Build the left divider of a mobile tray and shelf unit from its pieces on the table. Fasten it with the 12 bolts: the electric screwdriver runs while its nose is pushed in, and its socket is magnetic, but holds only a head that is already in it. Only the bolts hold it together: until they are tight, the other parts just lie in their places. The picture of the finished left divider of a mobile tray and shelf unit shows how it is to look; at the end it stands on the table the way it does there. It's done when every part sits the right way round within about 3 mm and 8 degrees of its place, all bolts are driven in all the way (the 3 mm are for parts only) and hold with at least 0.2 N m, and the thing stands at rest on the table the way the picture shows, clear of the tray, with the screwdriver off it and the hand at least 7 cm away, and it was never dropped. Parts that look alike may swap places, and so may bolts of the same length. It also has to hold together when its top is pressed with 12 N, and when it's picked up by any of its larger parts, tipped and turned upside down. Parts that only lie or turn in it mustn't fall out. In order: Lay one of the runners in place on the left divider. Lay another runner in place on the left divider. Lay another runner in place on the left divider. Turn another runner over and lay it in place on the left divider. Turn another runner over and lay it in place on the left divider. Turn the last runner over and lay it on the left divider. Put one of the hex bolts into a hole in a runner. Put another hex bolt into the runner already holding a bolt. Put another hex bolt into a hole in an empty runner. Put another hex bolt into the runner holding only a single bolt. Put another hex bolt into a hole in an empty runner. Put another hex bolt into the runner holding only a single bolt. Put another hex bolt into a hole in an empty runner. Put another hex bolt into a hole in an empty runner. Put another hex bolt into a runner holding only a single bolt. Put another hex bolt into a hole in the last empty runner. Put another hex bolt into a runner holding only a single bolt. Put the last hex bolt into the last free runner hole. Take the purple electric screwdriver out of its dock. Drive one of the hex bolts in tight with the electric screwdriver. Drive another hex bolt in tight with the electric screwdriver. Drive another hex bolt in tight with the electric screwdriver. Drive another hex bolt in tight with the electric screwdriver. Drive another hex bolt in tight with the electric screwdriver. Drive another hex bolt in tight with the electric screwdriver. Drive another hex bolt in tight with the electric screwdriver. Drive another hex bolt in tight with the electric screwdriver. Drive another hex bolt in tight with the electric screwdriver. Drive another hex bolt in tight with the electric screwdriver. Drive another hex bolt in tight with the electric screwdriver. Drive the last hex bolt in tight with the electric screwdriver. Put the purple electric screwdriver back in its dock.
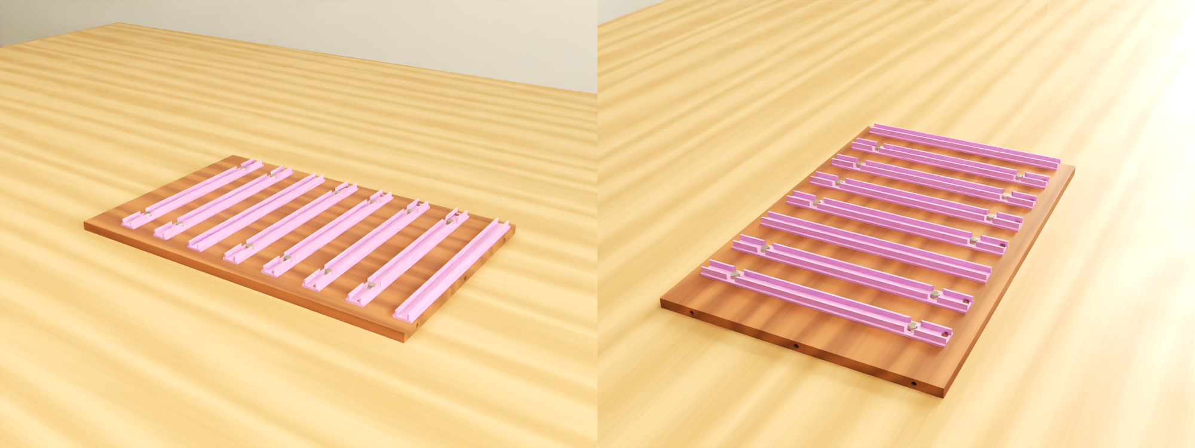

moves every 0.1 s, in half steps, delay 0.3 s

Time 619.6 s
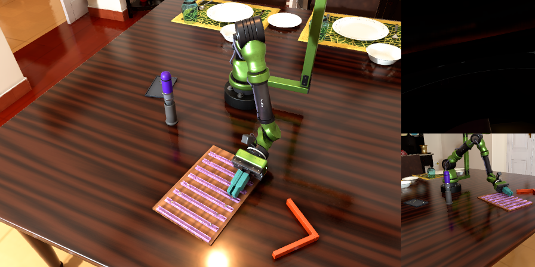C543 R515698398444533424581500441005e531606462

hold
hold
hold
hold
hold
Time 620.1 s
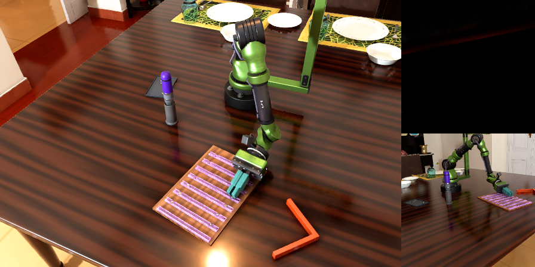C543 R515699398444533424581500441005e531606462

hold
hold
hold
hold
hold
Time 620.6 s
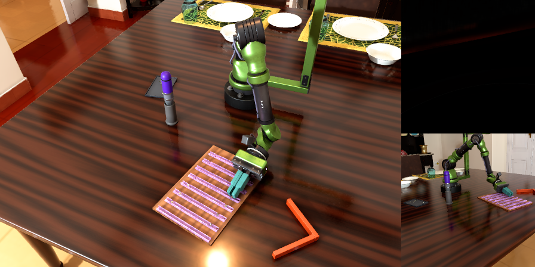C543 R515699398444533424581500441005e531606462

hold
hold
R498502500
hold
hold
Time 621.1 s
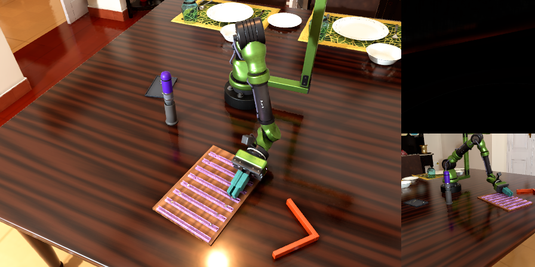C543 R515699398444533424581500441005e531606462

hold
hold
hold
hold
R498502500500500502515
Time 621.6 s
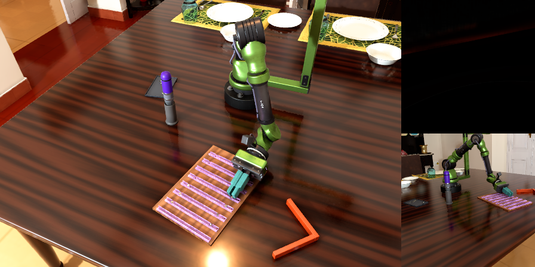C543 R515699398444533424581500441005e531606462

R498502500500500502509
R498502500500500500500
hold
hold
R500500500
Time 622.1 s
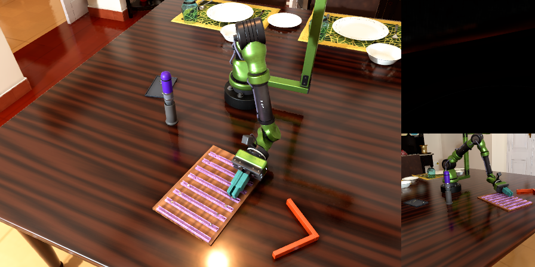C543 R515699398444533424581500441005e531606462

R500496500500500500504
R500492500
R500490500500500500514
R500488502
R500488502
